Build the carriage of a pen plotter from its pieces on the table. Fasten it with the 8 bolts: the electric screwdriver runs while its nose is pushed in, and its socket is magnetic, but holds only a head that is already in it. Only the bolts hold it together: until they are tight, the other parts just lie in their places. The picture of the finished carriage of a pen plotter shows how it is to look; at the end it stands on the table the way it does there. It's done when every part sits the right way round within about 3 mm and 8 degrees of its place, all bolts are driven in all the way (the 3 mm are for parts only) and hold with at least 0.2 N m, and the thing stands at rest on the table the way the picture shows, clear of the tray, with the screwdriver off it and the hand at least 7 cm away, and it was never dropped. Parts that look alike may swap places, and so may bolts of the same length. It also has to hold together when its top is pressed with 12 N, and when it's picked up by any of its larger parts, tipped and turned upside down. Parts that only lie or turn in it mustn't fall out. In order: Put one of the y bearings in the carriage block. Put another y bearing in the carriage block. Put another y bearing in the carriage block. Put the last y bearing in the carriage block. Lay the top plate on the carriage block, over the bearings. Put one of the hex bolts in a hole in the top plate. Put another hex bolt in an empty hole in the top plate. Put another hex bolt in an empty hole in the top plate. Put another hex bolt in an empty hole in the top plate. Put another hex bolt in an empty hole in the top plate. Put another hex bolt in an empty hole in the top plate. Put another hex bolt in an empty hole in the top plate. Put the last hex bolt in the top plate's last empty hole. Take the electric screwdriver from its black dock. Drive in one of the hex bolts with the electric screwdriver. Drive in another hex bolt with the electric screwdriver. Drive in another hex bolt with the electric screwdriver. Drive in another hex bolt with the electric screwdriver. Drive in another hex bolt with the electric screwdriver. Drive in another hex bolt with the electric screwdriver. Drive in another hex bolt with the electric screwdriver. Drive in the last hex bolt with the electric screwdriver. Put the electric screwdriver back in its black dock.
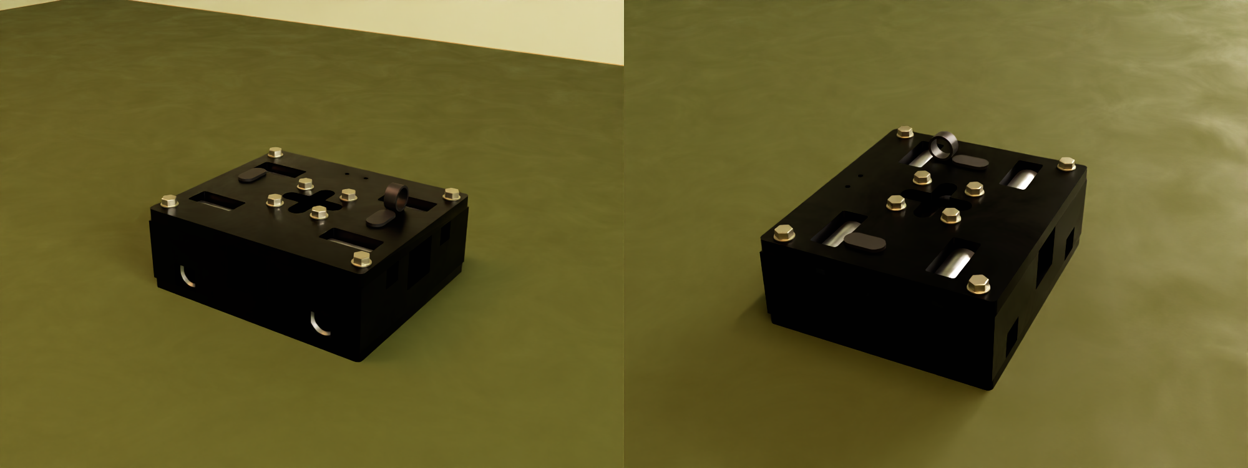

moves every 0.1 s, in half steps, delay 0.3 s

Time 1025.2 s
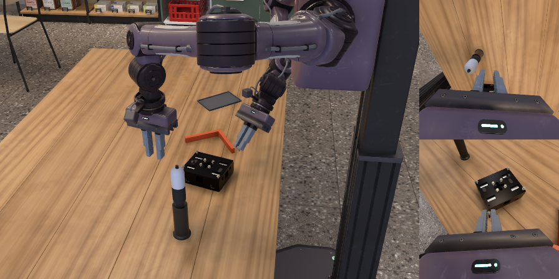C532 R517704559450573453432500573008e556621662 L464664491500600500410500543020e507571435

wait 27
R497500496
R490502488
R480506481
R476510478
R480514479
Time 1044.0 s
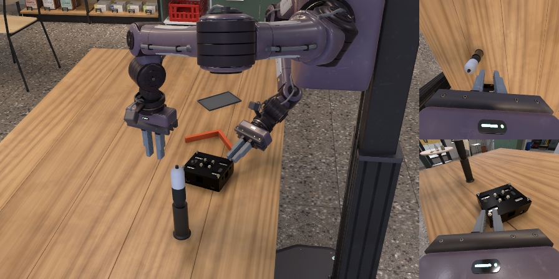C532 R511710553434542438432500573014e557634654 L464664491500600500410500543020e507571435

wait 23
L504498499500500500510
R502494502 L514490497500506500500
R505488505 L526484495500514500535
R510478512 L545486490500524500500
R514466520 L561494487500530500538e529500472
R513456536 L551502489500526500500
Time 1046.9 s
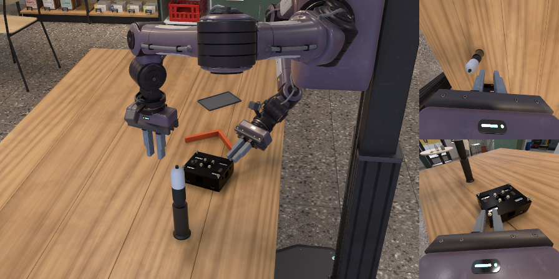C532 R511710553434542438432500573014e557634654 L465663490500600500411500545020e507571435

R510450553 L531508492500516500500
R501456571 L516508497500508500500
R491460585
R487466592
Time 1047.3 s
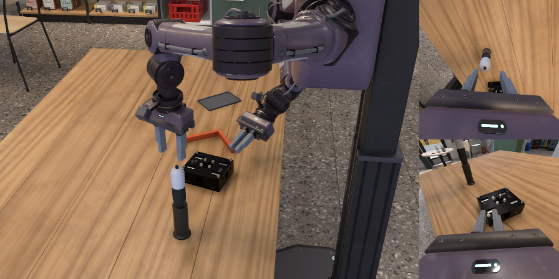C532 R513703558434542438432500573014e560627660 L475662488499600500421499561057e513571429

R483472595
R482478599
R484482599
R488486590
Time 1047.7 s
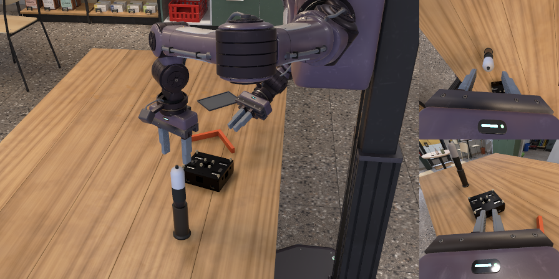C532 R512694576434542438432500573014e570610669 L477663488500600501423499564058e514572428

R492490577
R495494552
R497496529
R498498513
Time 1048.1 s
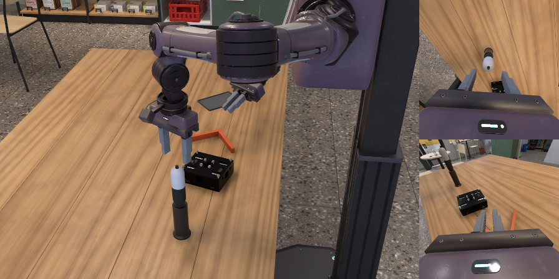C532 R508690597434542438431500573014e582597672 L477663488500600501423499564058e514572428

hold
R502500498
hold
hold
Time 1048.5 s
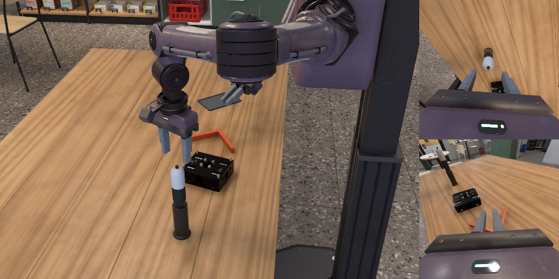C532 R507689605434542438431500573014e585594672 L477663488500600500423499564058e514572428

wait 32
L502504498
L501510496500500500496
L501522496
L499536496500500500494
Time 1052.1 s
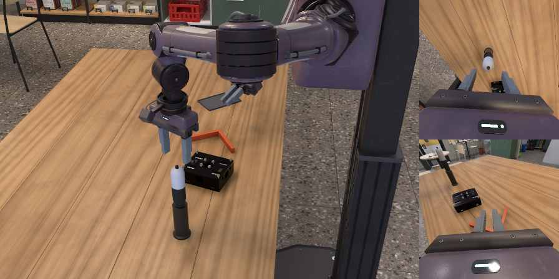C532 R507689605434542438431500573014e585594672 L477663488500600500423499564058e514572428

L501550496500500500504
L501560496500500500507
L500562498
L500558500e485530507
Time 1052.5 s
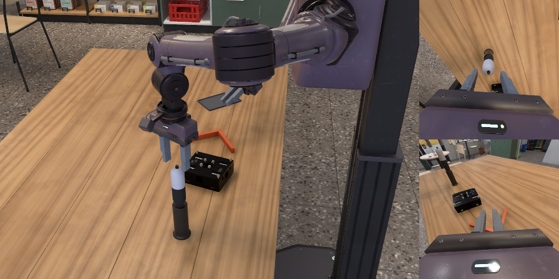C532 R507689605434542438431500573014e585594672 L476668487500600500423500564052e513573429

L502550500
L504540499500500502497e492530501
Re498498500 L502528500500500502507
L502516498
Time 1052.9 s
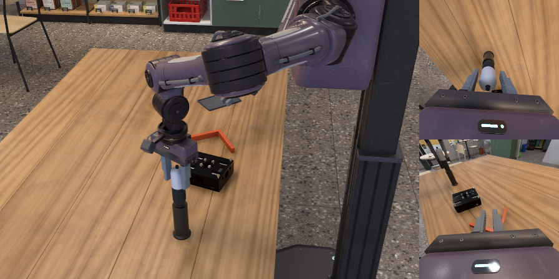C532 R507689605434542438432500573014e585594672 L476683487500600500423500564049e510579430

L502506498
L502498500
hold
L502498500500500500460
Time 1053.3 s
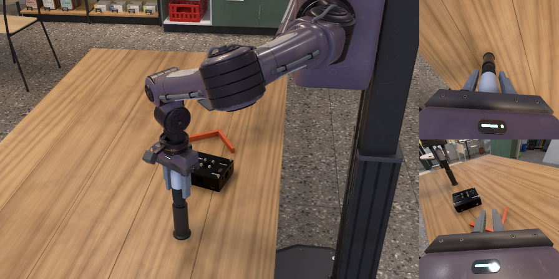C532 R507689605434542438432500573014e584594672 L476689487500600500423500564046e509585430

L502498500500500500460
L502498500500500500460
L502500500500500500461
L500500500
hold
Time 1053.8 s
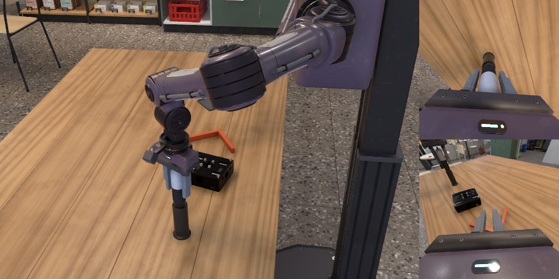C532 R507689605434542438431500573014e585594672 L476688487500600500423500564039e509585430

hold
hold
hold
hold
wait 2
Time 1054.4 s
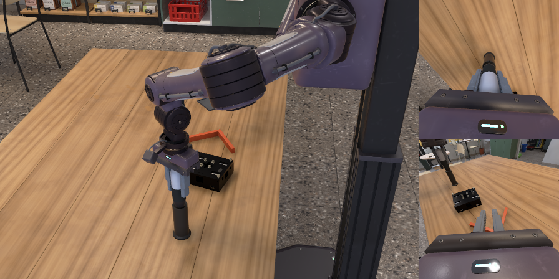C532 R507689605434542438431500573014e584594672 L476688487500600500423500564035e509585430

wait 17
L500494500
L500484500
L502466500
L504448499e511478492
L504434497
L502426498
L504424501
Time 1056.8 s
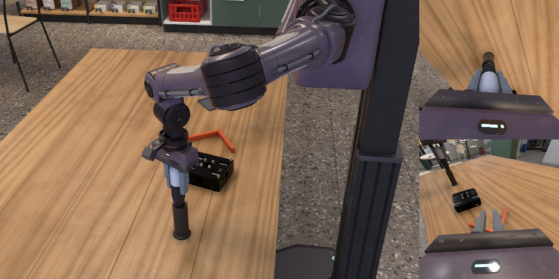C532 R507689605434542438431500573014e585594672 L476685487500600500423500564035e510584430

L505422503e510464498
L510426512e503456506
L518432529e495452515
L528446550e483442530
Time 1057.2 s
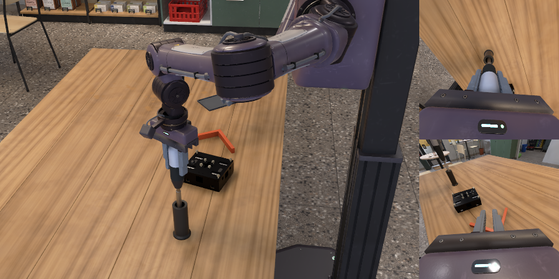C532 R507689605434542438431500573014e585594672 L476670487500600500423500564035e513579427

L537460570e474442544
L544474581
L548488585
L549498587e452476568
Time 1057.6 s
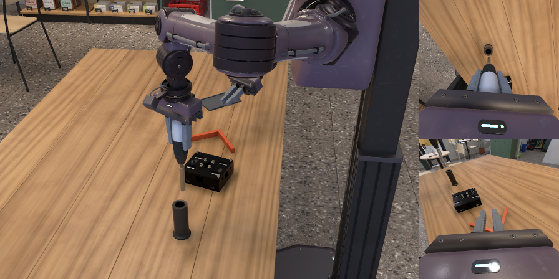C532 R507689605434542438431500573014e584594672 L479657491500600500423500564035e513568430

L547506587
L547512589
L545516589e452494592
L543520588
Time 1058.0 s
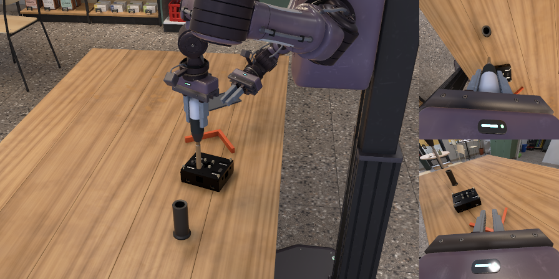C532 R507689605434542438432500573014e585594672 L490653512500600500423500564035e504560444

L544526585
L543534579
L542540574e477524598
L536544562
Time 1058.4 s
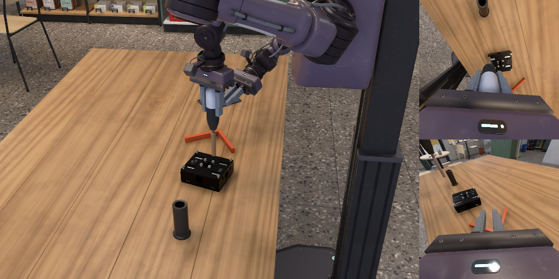C532 R507689605434542438432500573014e584594672 L499657532500600500423500564035e493559464

L529546546
L520540529
L511526514
L505512505
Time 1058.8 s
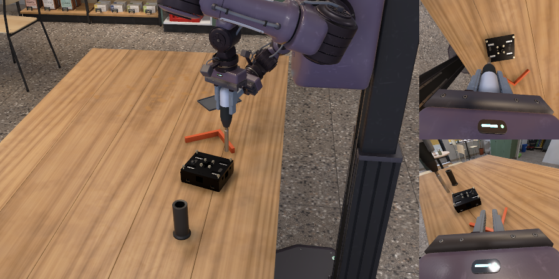C532 R507690605434542438431500573014e585594672 L508666549500600500423500564035e487564486

L502504500
hold
hold
hold
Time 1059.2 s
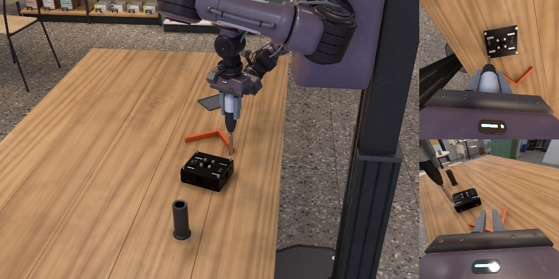C532 R507689605434542438431500573014e585594672 L511673554500600500423500564035e486569493

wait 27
L502500498
L501506496
L501514496
L502518498
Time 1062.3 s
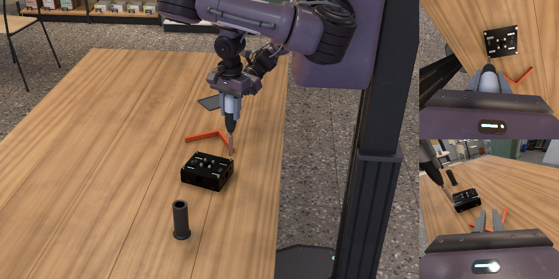C532 R507689605434542438431500573014e585594672 L511673554500600500423500564035e486569493

L502518498
L502516498
hold
hold
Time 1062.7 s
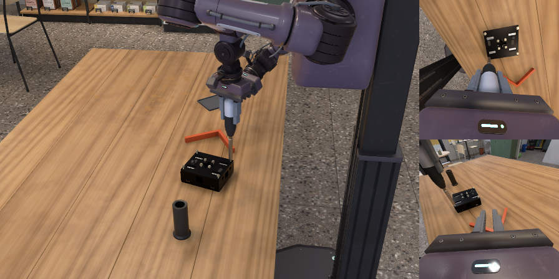C532 R507689605434542438431500573014e585594672 L511677554500600500423500564035e486571494

hold
hold
L502506498
hold
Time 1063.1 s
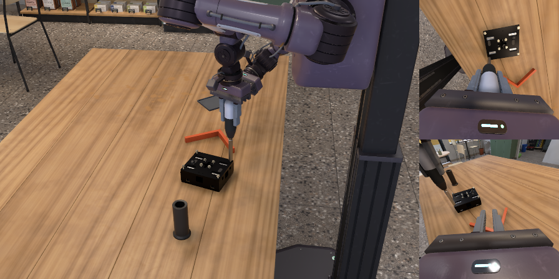C532 R507689605434542438431500573014e585594672 L511678554500600500423500564035e485572494

hold
L502506498
hold
L502506498
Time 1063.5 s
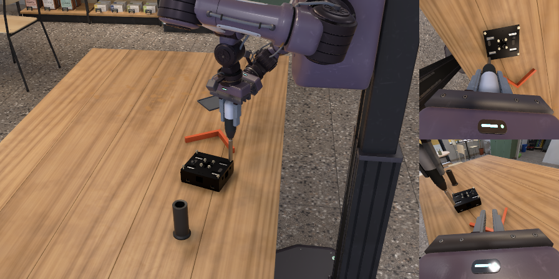C532 R507689605434542438431500573014e585594672 L511678554500600500423500564035e485572494

hold
L502508498
hold
hold
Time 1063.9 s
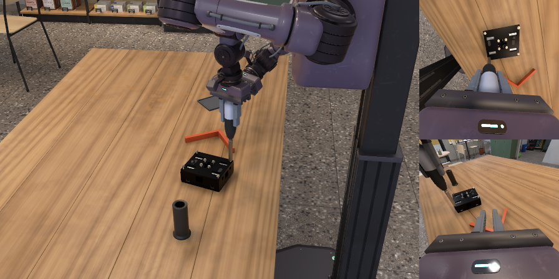C532 R507689605434542438431500573014e585594672 L511678554500600500423500564035e485573495

hold
hold
hold
L501508496
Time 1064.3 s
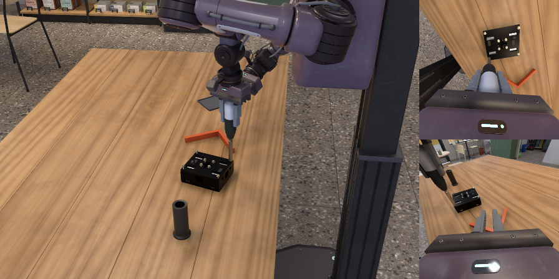C532 R507689605434542438431500573014e585594672 L511679554500600500423500564035e485573495

hold
hold
hold
hold
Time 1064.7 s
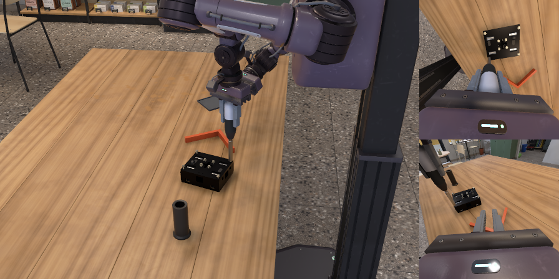C532 R507689605434542438431500573014e585594672 L511679553500600500423500564035e485573495

L502508498
hold
hold
hold
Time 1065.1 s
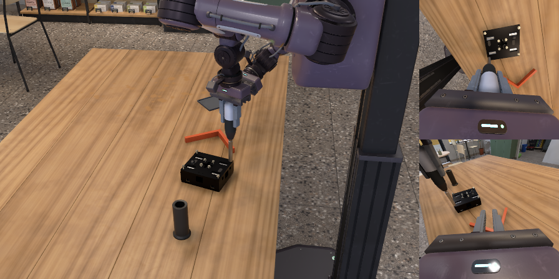C532 R507689605434542438431500573014e585594672 L511679553500600500423500564035e485573494

L502508498
hold
hold
L502508498
